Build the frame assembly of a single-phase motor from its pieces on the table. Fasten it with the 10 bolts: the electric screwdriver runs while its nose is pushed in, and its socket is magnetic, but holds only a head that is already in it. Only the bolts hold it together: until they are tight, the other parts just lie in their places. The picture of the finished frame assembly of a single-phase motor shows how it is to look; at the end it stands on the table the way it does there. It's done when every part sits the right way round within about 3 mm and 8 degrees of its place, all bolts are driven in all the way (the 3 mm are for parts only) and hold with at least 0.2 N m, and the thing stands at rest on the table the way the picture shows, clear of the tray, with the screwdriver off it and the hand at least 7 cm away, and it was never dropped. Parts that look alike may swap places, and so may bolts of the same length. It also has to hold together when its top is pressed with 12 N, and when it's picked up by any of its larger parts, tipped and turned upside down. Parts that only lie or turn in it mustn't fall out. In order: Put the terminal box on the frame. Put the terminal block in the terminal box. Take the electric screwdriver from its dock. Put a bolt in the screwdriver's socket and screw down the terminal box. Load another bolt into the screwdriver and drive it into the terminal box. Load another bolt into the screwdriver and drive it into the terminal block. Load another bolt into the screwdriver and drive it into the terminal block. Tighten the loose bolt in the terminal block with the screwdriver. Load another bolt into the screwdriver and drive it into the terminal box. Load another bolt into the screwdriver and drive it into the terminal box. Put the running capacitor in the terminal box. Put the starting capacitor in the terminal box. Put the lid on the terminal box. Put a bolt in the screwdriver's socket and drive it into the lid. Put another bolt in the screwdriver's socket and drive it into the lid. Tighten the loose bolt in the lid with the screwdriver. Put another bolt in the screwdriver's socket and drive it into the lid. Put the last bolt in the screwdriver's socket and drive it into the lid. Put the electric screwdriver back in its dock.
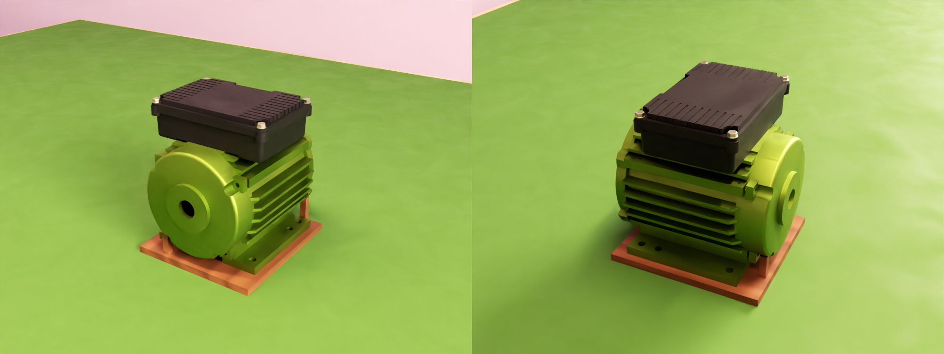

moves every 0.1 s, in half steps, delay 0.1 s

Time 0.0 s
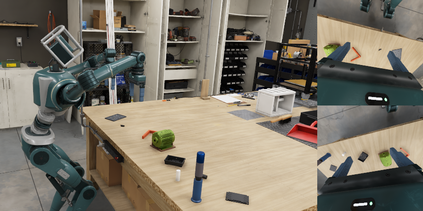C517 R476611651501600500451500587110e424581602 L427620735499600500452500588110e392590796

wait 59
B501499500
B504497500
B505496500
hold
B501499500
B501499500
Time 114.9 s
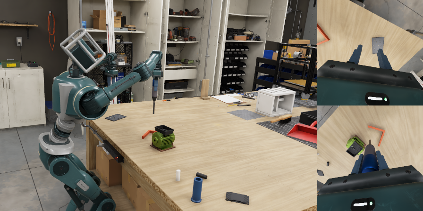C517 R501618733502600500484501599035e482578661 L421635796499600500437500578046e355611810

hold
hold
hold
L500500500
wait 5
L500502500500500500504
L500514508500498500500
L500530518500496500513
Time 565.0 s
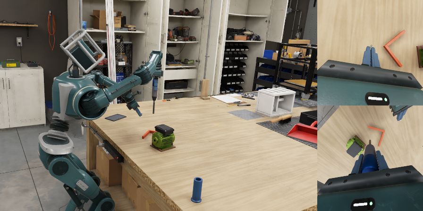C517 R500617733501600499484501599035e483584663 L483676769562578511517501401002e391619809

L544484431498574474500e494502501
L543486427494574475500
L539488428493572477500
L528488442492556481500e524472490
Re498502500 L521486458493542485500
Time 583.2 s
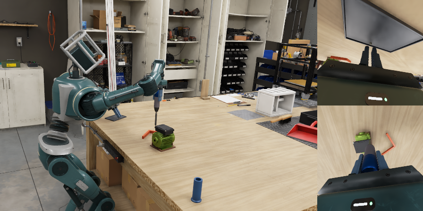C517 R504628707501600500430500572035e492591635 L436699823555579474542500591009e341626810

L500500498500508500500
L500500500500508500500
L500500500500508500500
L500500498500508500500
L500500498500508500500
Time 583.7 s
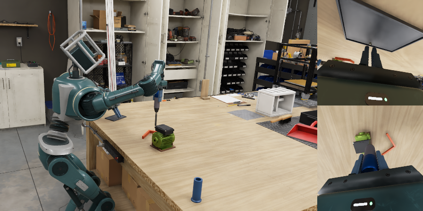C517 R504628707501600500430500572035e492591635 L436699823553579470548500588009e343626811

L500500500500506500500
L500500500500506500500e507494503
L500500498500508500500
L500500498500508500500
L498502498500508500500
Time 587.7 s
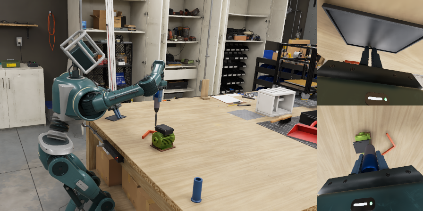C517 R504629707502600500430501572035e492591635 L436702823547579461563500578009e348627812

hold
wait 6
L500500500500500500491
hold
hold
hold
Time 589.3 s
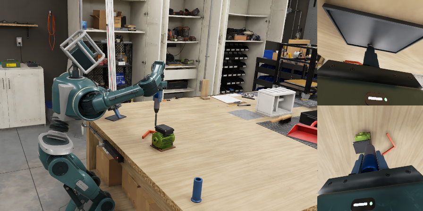C517 R504629708501600500430500572035e492592635 L436701823547579461563500578000e348627812

R500506500
hold
R502506498
hold
hold
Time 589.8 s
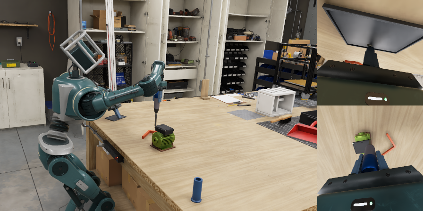C517 R504630707501600501430500572035e492592635 L436702823547579461563500578000e348627812

L500500500
hold
hold
hold
hold
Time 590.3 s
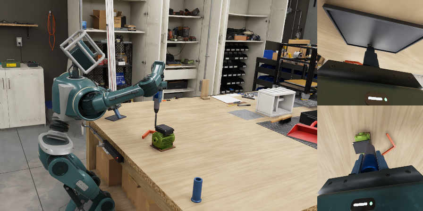C517 R504630707501600501430500572035e492592635 L436702823547579461563500578000e348627812

hold
hold
hold
L500498500
R500508500 L496492501
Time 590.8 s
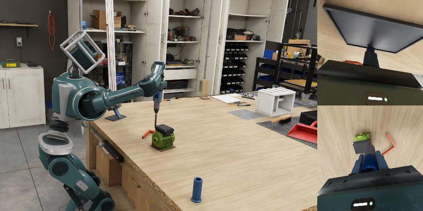C517 R504630707501600501430500572035e492592635 L436702823547579461563500578000e348627812

L493488504
L484492510
R502508502 L480500511
L487504507
L495506503
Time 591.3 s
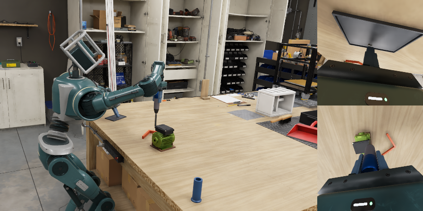C517 R504630708501600500430500572035e492592635 L432700824547579462563500578000e345626811

L498508502
L500508500
hold
L500502500500500500514
R502508500 L500500500500500500510
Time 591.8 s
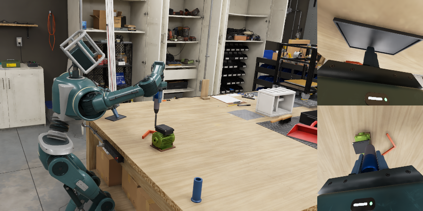C517 R504630708501600500430500572035e492592635 L432701824548579461563500578001e345627811

hold
hold
hold
hold
L502498502
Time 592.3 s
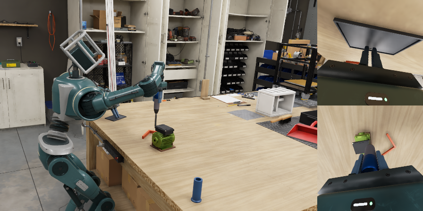C517 R504630708501600501430500571035e492592635 L432701824548579461563500578010e345627811

L502490502502500502500
L502486500505500505500
L500492498511500514500
L500500498518500525500
R502508500 L500504500526502533500
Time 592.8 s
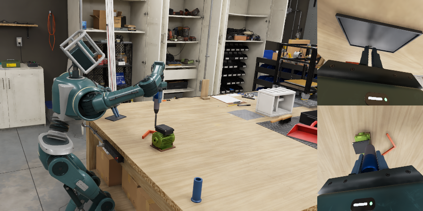C517 R504630708501600501430500572035e492592635 L432699825542584466563500578010e346625811

L500502502526500535500
L502500502522500526500
L500500500514500517500
R502508500 L500502500509500512500
L500500500506500507500
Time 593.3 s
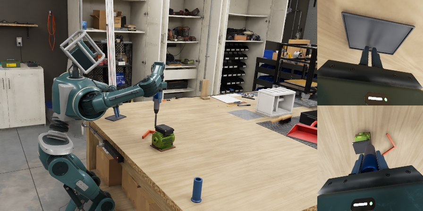C517 R504630707501600501430500572035e492592635 L431700825519597484563500578010e351625813

hold
R502508502
hold
hold
hold
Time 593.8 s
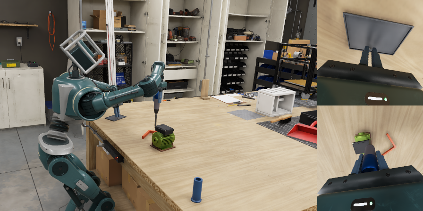C517 R504631708501600500430500572035e492592635 L431700825518597485563500578010e351624813

R502508500
hold
hold
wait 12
L500494500
L500476502
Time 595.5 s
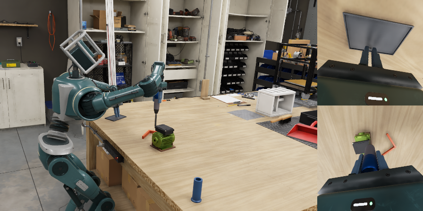C517 R504631708501600500430500572035e492592635 L431699825518597485563500578010e351624813

L501466504500512502513
L499468506503536505500
L498478511508556506528
L497484515510570508500
L496490517512576508529
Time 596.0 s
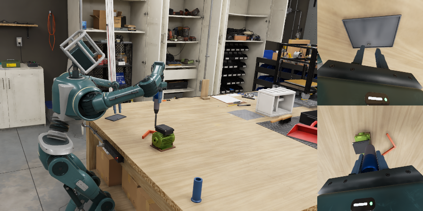C517 R504631708501600501430500572035e492592635 L430692827509598485587500549041e355623813

L498492519512578506500e528492504
L499492521513578503530
L501490520513578501500
L501492520512578499529
L502492518512574497500
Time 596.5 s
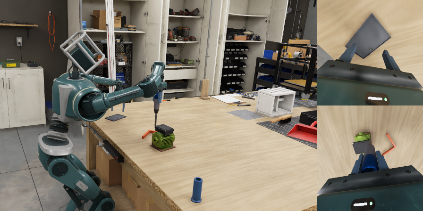C517 R504631708501600501430500572035e492593635 L430689833498600494598500479086e360622814

L502494516509562496518
L501496514507546496500
L502498510505530497500
L503500505504516499500
L502500502502508500500
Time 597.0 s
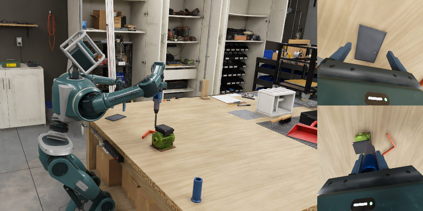C517 R504631708501600501430500572035e492593635 L431688836500600501583501444104e360622814

hold
L500500500500500500505
hold
hold
L500500500500500500497
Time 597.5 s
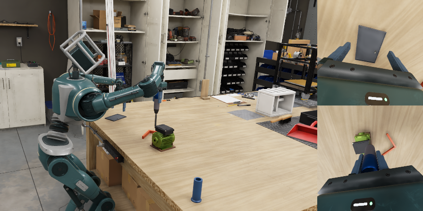C517 R504631708501600501430500572035e492593635 L431688836500600501582501443109e359622814

hold
hold
hold
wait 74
R502504500 L502502500498502500495
R502490500 L502502498498512500500
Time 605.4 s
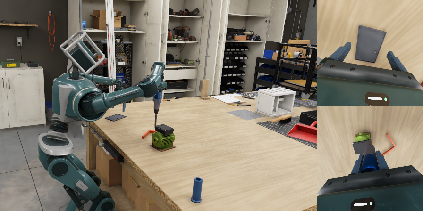C517 R504630707501600501430500572035e492593635 L431688836500600500581500442102e359622814

R500472502 L501504494497526503482
R498450509500506500500 L499506488495544505500
R495432522500516498500e486460530 L498506484495558507482e515494501
R490452554500536498500 L498508484495568507500
R486476583500556500500 L498510482494574510481
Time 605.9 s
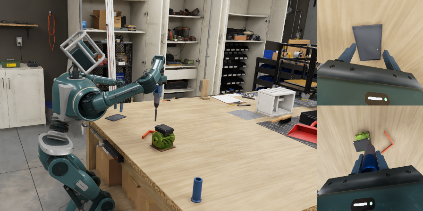C517 R503619715501600500445501584035e490586642 L431690832494600498544501410070e362621814

R486490591500560500500 L498512484494574512500
R488488583502554498500 L500508484496574511481
R491490559502540498500 L498506484498574511500
R492494539502528500500 L496508484500574510481
R497496521502516500500 L499508486502572510500
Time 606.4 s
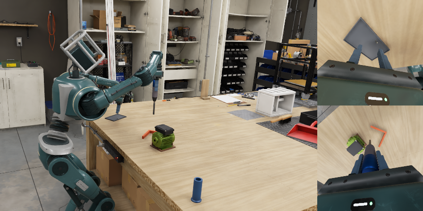C517 R500617732501600500480501598035e484584661 L430692828484599503483500401037e366622814

R499498513500510500500 L501508485504570509484
L502510489504564509500
L500516492504550507500e506496501
Re498496498 L501524494503528503500
R498496500 L500526498500512502500
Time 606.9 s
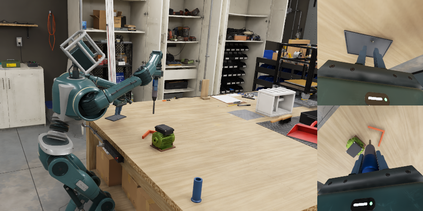C517 R500618734501600499484501599035e483584663 L431696825482597515438500422021e368622814

L500522500
L500514500
hold
hold
hold
hold
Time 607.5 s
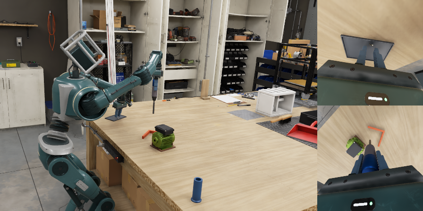C517 R500617734501600500484501599035e483584663 L431699825481597515437500423021e369623814

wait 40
L500504500
L502508498
L502508498500498500500
L502506498
L500506498
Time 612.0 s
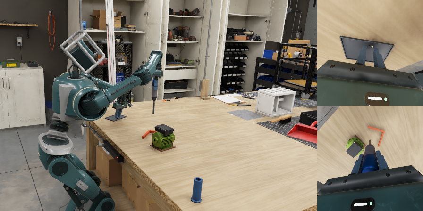C517 R500617734501600500484501599035e483584663 L431701825481597515437500422021e370624814

L500508500
L500508500
L500508500
L500506500
L500506500
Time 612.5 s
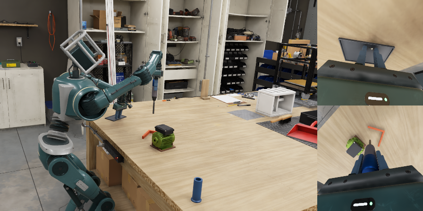C517 R500617734501600500484501599035e483584663 L431703825481597515437500422021e370624814

L500500500
hold
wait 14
L500500500500500500488
hold
hold
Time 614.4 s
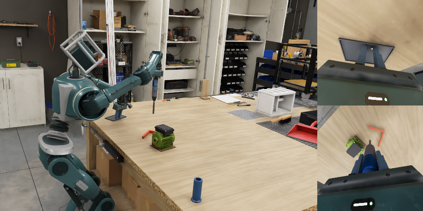C517 R500617734501600500484501599035e483584663 L431703825481597515437500422013e370624814

hold
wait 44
L498498500
L493494504
L488490509
L480492513
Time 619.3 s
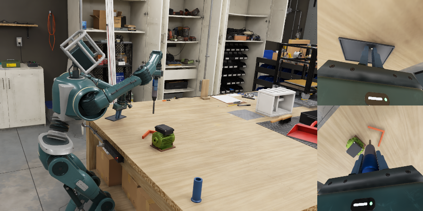C517 R500617734501600500484501599035e483584663 L430701826481597515437500422012e369624814

L475496516
L479500515
L486502511
L491506506
L497506503
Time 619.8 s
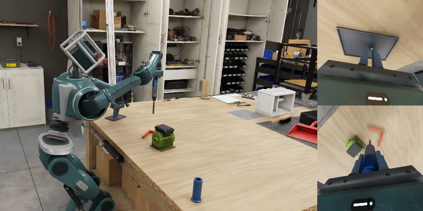C517 R500617734501600500484501599035e483584663 L425702829481597514437500422012e364624814

L500504500
hold
hold
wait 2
L500500500500500500506
hold
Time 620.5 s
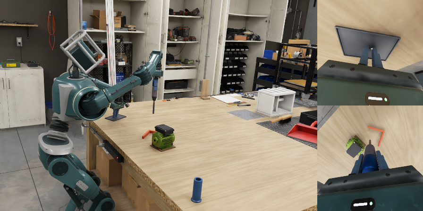C517 R500617734501600500484501599035e483584663 L425702829481597515437500422012e365624814

hold
L498494500
L498484500
L500482500502508500500
L502488500500522500500
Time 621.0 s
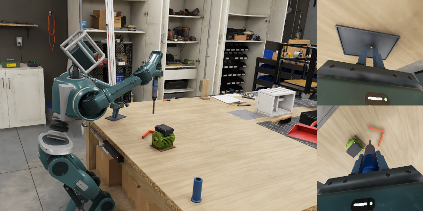C517 R500617734501600500484501599035e483584663 L425700829481597515437500422018e364623814

L502494502500540500503
L503498503500558498496
L503500503500568500500
L503500503500572500493
L503500503500574500500
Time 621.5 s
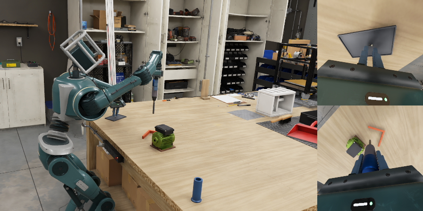C517 R500617734501600500484501599035e483584663 L426699829490597522408500460012e358623814

L505500503500574500500
L506500501500576500500
L506500501500574500500
L504500501500572500500e477492497
L504500501500566500503
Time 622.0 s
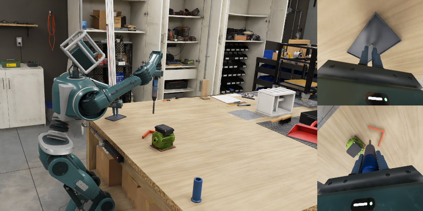C517 R500617734501600500484501599035e483583663 L427699830506597523404500527012e351622813

L504500499500552500500
L502500498500536500494
L502500500500524500500
L500500500500514500500
L500500500500506500500
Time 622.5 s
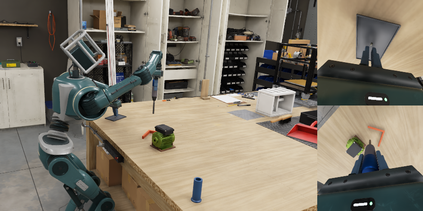C517 R500617734501600500484501599035e483583663 L428699830514597519421500561008e348622812

hold
hold
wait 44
L500502500500502500500
L502506502
L502510502500502500500
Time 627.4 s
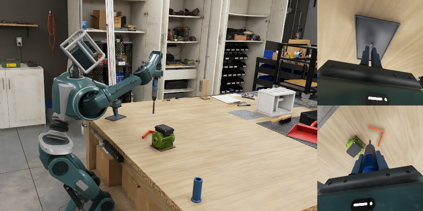C517 R500617734501600500484501599035e483583663 L428700830515597518423500563008e348622812

L500510500500502500500
L498508500500502500500
L498508502
L500508502
L500508500
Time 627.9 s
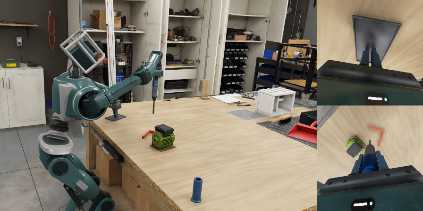C517 R500617734501600500484501599035e483583663 L428702830515597518423500564008e349622812

hold
L500500500
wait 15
L500500498500500500492
hold
hold
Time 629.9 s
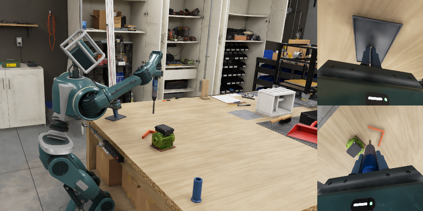C517 R500617734501600500484501599035e483583663 L428703830515597518423500564002e349622812

L498500500
hold
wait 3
L500494500
L500478500
L502462498
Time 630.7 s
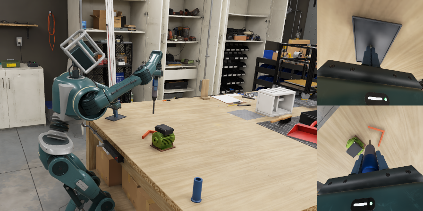C517 R500617734501600500484501599035e483583663 L428701830515597518423500564002e348622812

L503452493498498502500
L511452483495494505500
L523458466488488509500
L534466449482482512500
L546474430477474515500
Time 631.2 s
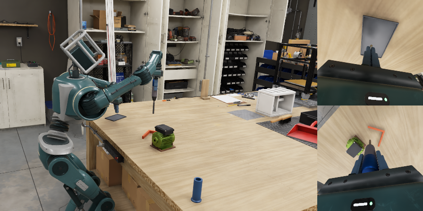C517 R500617734501600500484501599035e483583663 L432689823508599511418500557002e354620813

L554482414471470517500
L559486407469468515500e590494500
Re500500500 L560486404467468516500
L561484406466468512500e578500491
Re498504502 L559484409465470510500
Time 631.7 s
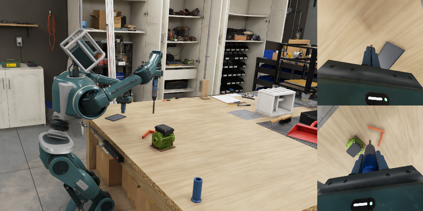C517 R500618734501600500484501599035e484583662 L446685801495599486406500534002e376620813

L563478408465468508500e563502488
L564482410464468506500
L570476410466468502500
L569482406466468502500
L571482408465468500500
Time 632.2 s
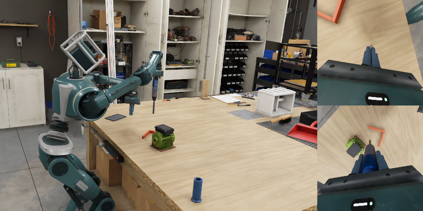C517 R500617734501600500484501599035e483584663 L464679776498589454400500505002e392623809

L572482412464468496500
L570480412464468494500e529522485
L568478413463468492500
L568478413465468489500
L567480415467468489500
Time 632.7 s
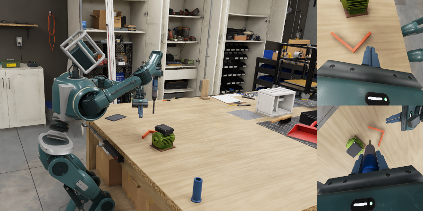C517 R500617734501600500484501599035e483584663 L483674751518569429403500476002e400630805

L566480420469470489500
L558482430475474487500
L542486451481480490500
L530490469488486492500
L516494482492492494500
